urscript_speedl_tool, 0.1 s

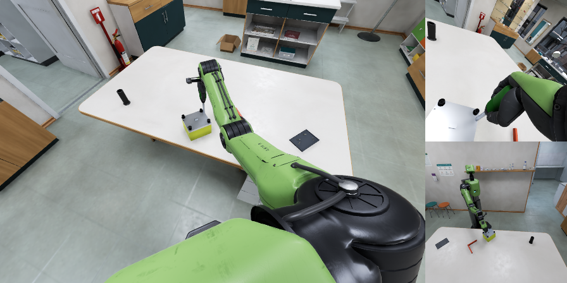R -51 527 644, -1 100 -1, -20 1 98, 28, tips 17 23 124, 24 66 125, 6 66 126, -10 43 56. Base. Head -22 56. Camera 1505, 0 83 56, 100 0 0

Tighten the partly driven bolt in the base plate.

speedl(in_tool([-0.001, -0.001, -0.065, 0.00, 0.00, 0.00]), a=5)
rq_move(221)
set_thumb([0.000, 0.000, 0.000])
set_index([0.000, 0.000, 0.000])
set_middle([0.000, 0.000, 0.000])
set_ring([0.000, 0.000, 0.000])
set_base([0.000, 0.000, 0.00])
set_head([0.00, 0.00])
